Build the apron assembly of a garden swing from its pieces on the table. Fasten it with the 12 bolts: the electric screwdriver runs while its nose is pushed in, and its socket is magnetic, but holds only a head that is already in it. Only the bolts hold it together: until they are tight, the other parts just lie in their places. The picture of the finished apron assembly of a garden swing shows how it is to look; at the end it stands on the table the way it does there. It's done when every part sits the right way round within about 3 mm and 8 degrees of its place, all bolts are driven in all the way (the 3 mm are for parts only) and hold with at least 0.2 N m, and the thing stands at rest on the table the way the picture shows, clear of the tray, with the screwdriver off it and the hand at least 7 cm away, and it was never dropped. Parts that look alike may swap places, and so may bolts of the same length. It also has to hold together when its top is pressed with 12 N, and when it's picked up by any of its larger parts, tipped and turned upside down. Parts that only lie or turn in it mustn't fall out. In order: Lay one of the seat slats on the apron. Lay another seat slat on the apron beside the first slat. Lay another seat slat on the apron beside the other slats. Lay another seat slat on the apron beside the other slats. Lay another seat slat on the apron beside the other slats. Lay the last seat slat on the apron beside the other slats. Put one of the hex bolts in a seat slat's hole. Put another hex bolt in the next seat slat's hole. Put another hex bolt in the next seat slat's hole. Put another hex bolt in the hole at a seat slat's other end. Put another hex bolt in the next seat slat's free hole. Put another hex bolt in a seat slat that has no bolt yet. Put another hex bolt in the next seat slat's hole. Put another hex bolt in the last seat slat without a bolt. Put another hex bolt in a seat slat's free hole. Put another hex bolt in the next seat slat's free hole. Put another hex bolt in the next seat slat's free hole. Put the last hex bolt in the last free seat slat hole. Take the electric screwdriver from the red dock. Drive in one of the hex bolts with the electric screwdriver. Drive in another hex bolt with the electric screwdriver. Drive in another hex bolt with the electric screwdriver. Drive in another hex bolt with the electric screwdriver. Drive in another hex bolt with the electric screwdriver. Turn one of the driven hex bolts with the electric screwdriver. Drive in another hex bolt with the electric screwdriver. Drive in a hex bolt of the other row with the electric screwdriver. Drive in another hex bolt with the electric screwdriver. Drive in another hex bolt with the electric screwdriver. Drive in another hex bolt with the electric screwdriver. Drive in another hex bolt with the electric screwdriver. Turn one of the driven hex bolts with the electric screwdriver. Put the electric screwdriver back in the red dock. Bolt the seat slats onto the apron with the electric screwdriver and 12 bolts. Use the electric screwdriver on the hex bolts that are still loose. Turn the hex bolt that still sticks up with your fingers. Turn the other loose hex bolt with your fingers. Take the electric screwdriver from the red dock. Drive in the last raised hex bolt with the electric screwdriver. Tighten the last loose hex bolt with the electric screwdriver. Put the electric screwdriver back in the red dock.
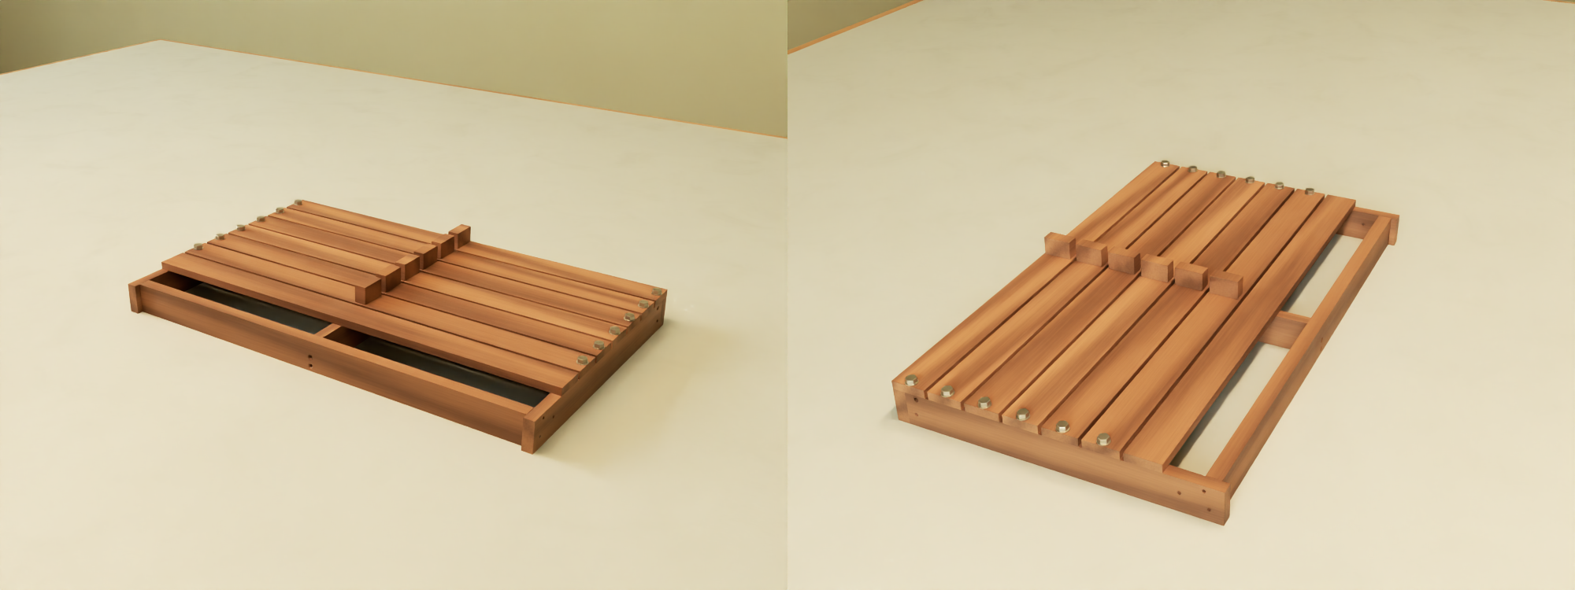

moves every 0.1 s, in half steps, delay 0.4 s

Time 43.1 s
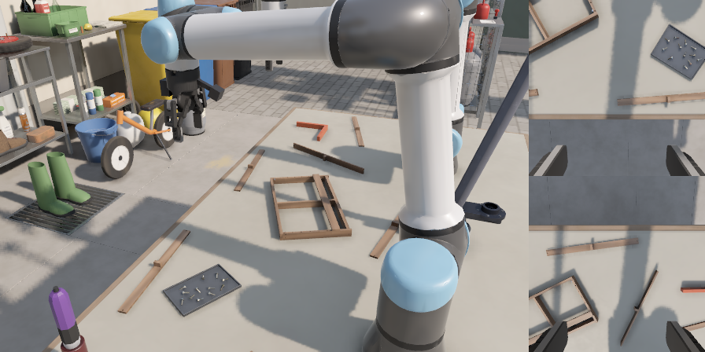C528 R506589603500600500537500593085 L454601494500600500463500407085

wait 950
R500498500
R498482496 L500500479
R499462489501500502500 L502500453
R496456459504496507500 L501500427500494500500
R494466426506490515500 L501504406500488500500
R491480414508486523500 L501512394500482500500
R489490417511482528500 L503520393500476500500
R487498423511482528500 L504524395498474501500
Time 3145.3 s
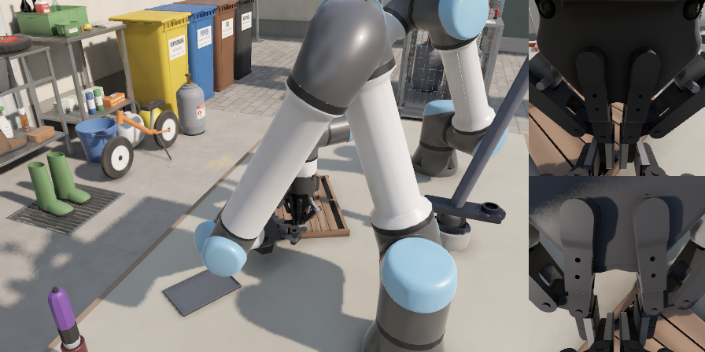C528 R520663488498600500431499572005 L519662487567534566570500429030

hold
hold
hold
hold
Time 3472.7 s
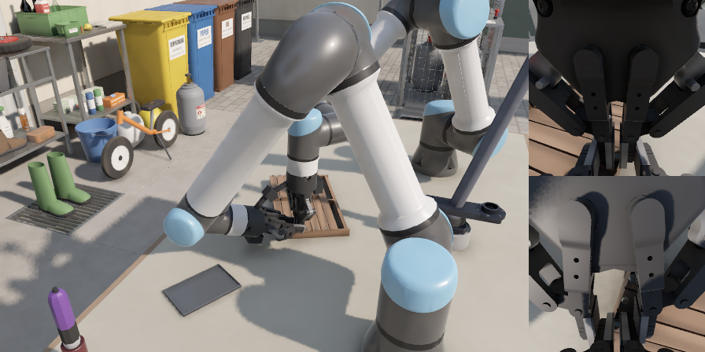C528 R520663489498600500462499592005 L519662488586534538540501408030

hold
hold
hold
hold
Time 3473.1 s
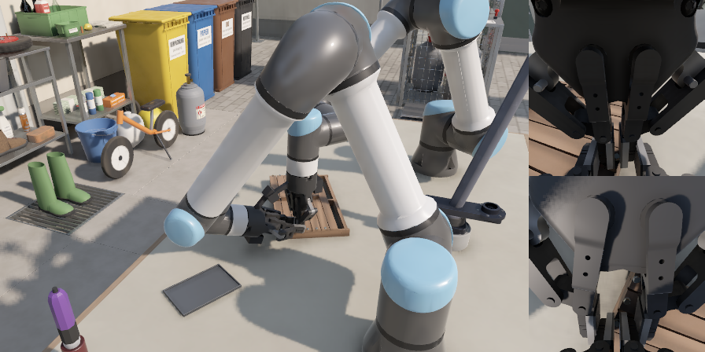C528 R520663489498600500455499589005 L519662488586534538540501408031

hold
hold
hold
hold
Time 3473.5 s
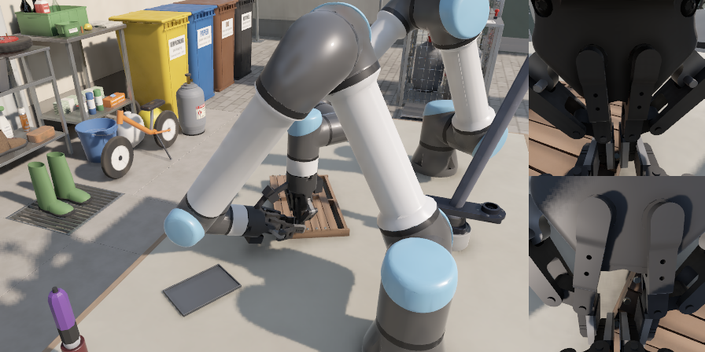C528 R520663489498600500454499589005 L519662488586534538540501408031

hold
hold
hold
hold
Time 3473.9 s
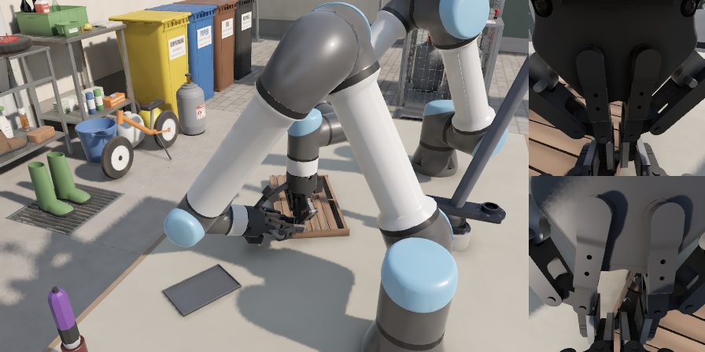C528 R520663489498600500454499589005 L519662488586534538540501408031

hold
hold
hold
hold
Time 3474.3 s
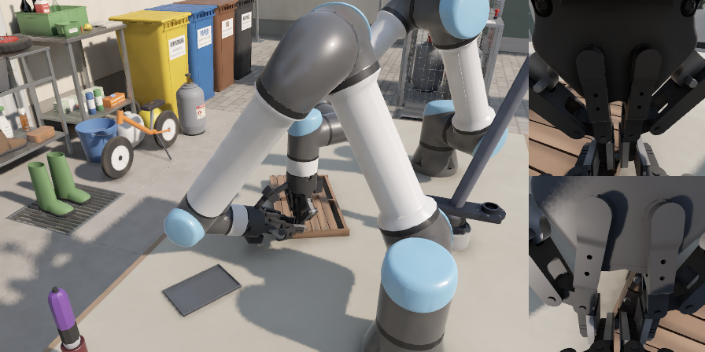C528 R520663489498600500454499589005 L519662488586534538540501408031

hold
L497500499500494500500
L497500499500484500500
L498500496499476498500
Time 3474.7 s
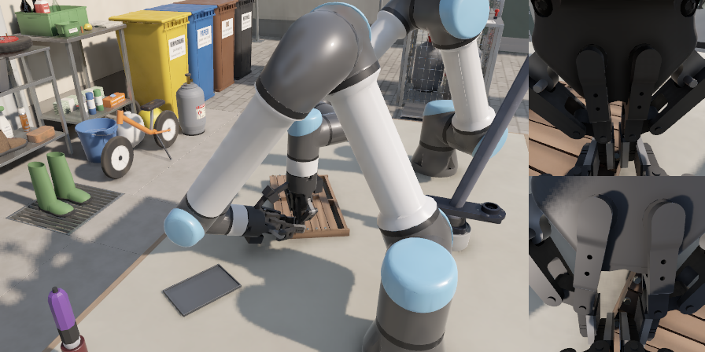C528 R520663489498600500454499589005 L519662488586534538540501408031

L498500496500476500500
L496498497500484500500
L497498499500492500500
hold
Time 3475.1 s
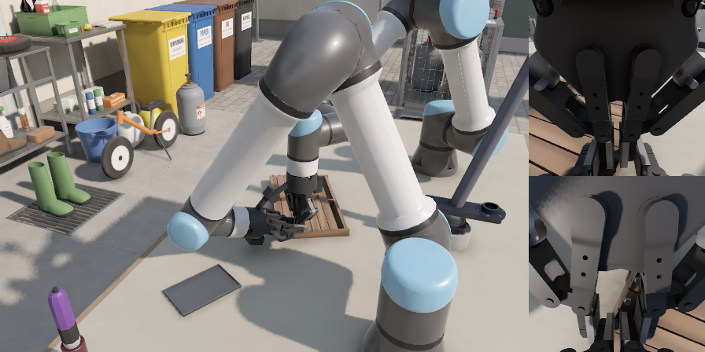C528 R520663489498600500452499588005 L519662488582534546548501413031

hold
hold
hold
hold
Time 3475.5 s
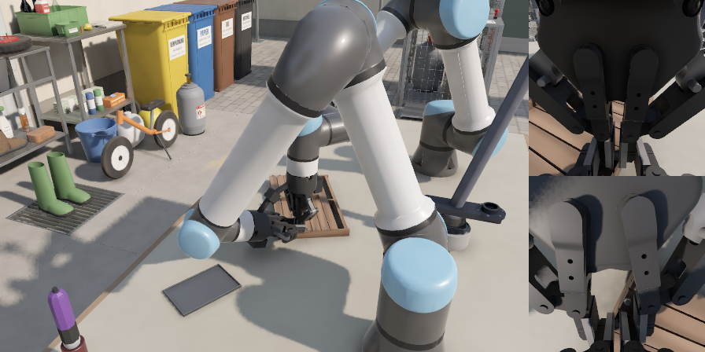C528 R520663489498600500452499588005 L519662488579534551554501416031

hold
hold
hold
hold
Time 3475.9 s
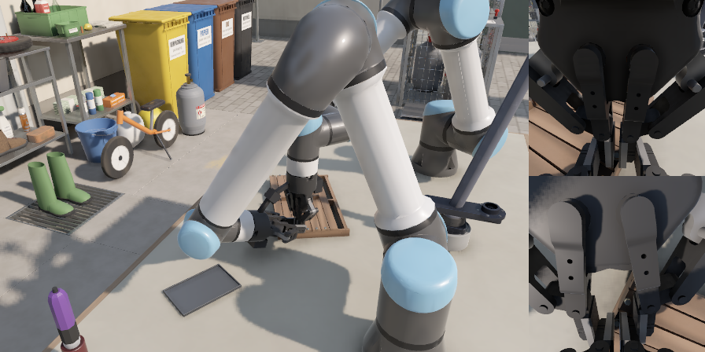C528 R520663489498600500452499588005 L519662488579534551554501416031

R509542504500498496500
hold
R509542504501496497500
R509542504501494497500 L497498499
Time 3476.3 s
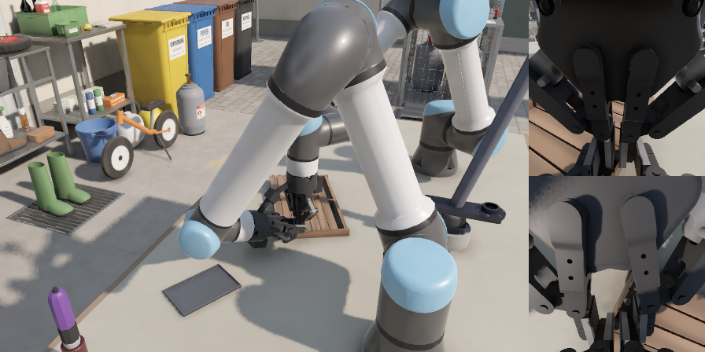C528 R520663489498600500452499588005 L519662488579534551554501416031

hold
hold
hold
hold
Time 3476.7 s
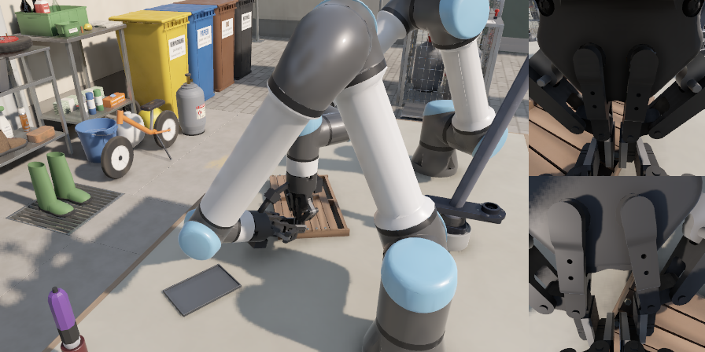C528 R520663489498600500451499587005 L519662488578534552555501417031

hold
hold
hold
hold
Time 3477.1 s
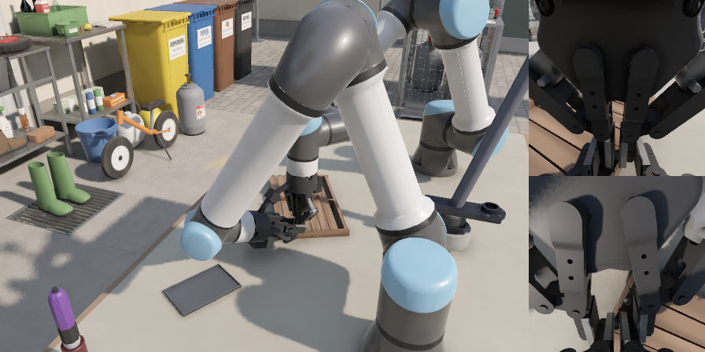C528 R520663489498600500450499587005 L519662488578534552555501417031

hold
hold
hold
hold
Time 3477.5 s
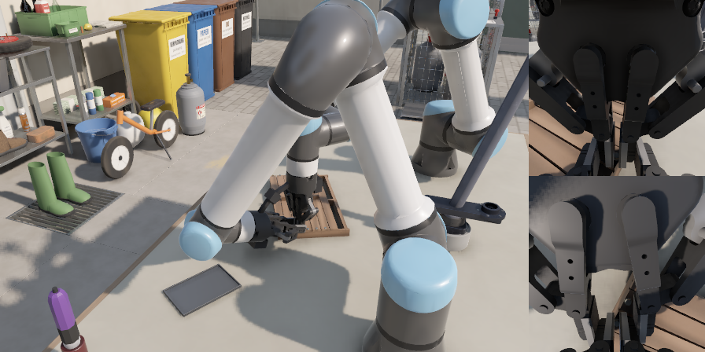C528 R520663489498600500450499587005 L519662488578534552555501417031

hold
hold
hold
hold
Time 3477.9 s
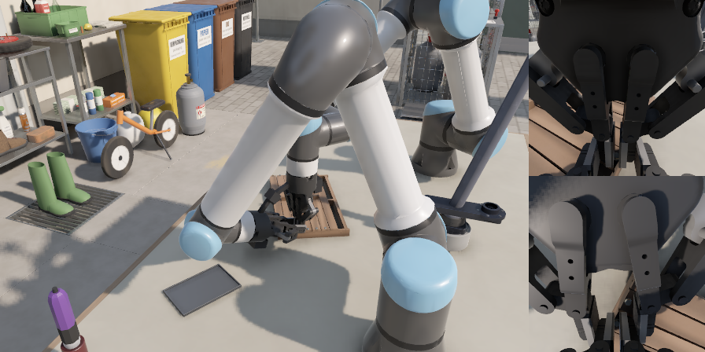C528 R520663489498600501450499587005 L519662488578534552555501417031

hold
hold
hold
R509542504499496498500
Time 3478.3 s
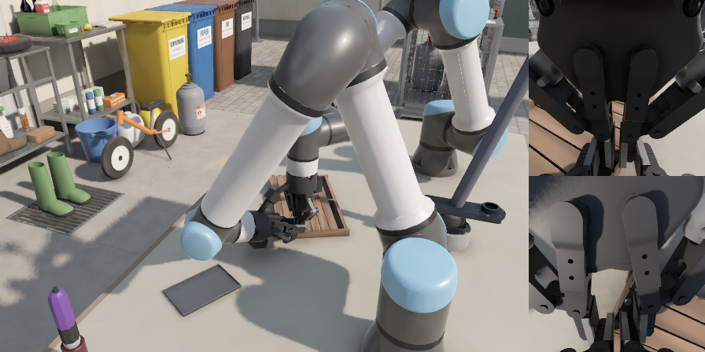C528 R520663489498600501450499587005 L519662488578534552555501417031

R509540504499494498500
hold
R509540504501494497500
hold
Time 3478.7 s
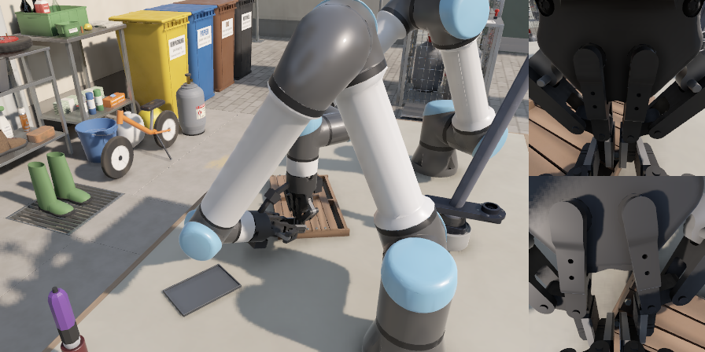C528 R520663489498600500450499587005 L519662488578534552555501417031

hold
hold
hold
hold
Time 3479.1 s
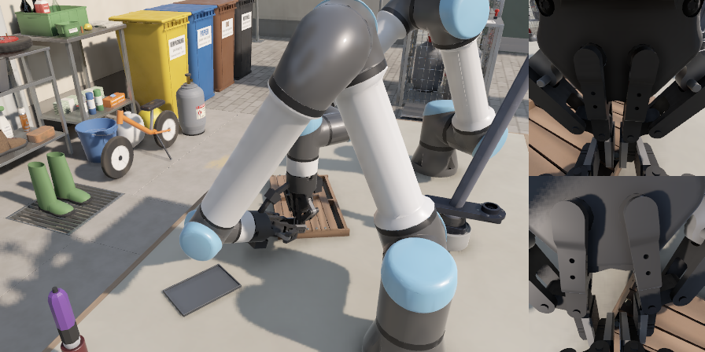C528 R520663489498600500449499586005 L519662488578534552556501417031

hold
hold
hold
hold
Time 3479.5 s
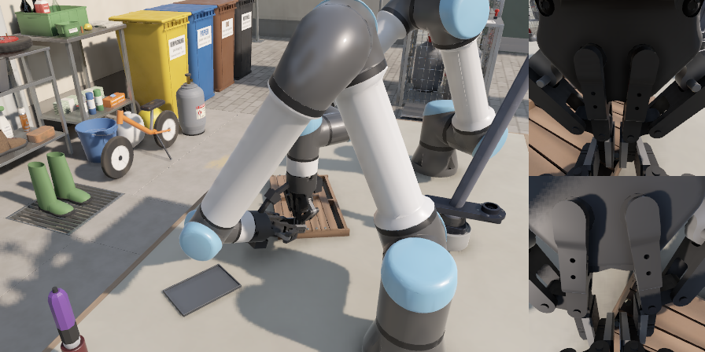C528 R520663489498600500449499586005 L519662488578534552555501417031

hold
hold
hold
hold
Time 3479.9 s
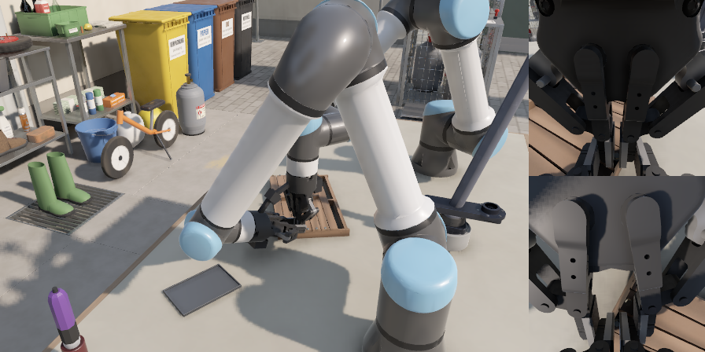C528 R520663489498600500449499586005 L519662488578534552555501417031

hold
hold
hold
hold
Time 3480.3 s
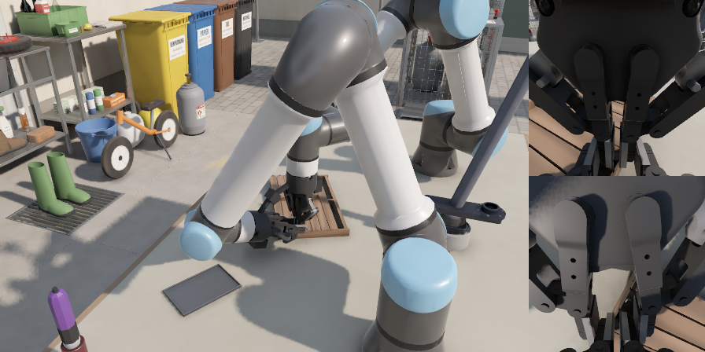C528 R520663489498600500449499586005 L519662488578534552555501417031

hold
R509542504501496497500
R509542504501494497500
hold
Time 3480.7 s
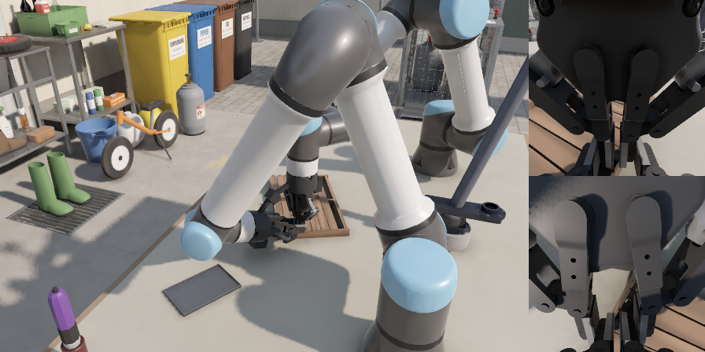C528 R520663489498600500449499586005 L519662488578534552555501417031

R509542504499494498500
hold
hold
hold
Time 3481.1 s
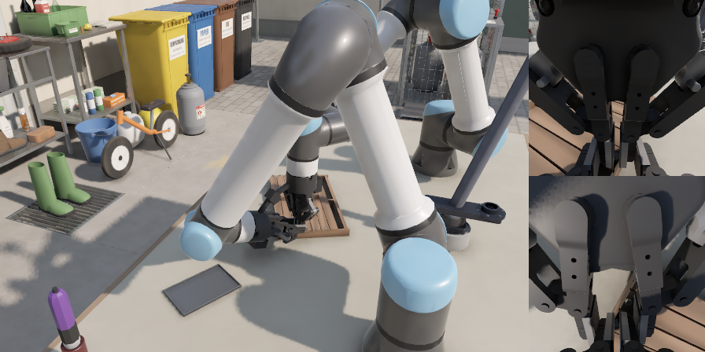C528 R520663489498600501448498585005 L519662488578534552556501417031

hold
hold
hold
hold
